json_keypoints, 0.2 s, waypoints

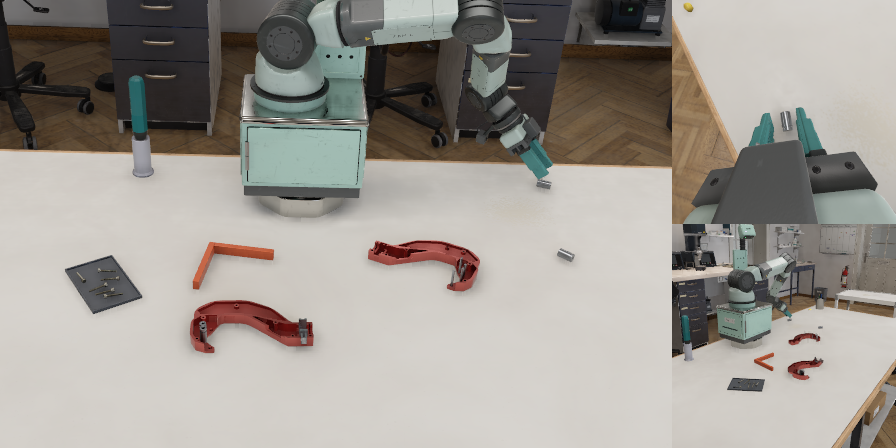R -60 552 50, 30 64 -71, 91 -42 1, 34. Camera 1730 -38 1091, -83 6 -56, 4 100 5
{"arm": {"points": [-96.1, 475.1, 135.0, -84.8, 563.0, 49.7, -35.6, 540.3, 50.0]}}

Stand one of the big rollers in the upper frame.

{"arm": {"points": [-95.7, 476.0, 130.0, -84.4, 563.9, 44.7, -35.2, 541.2, 45.0]}}
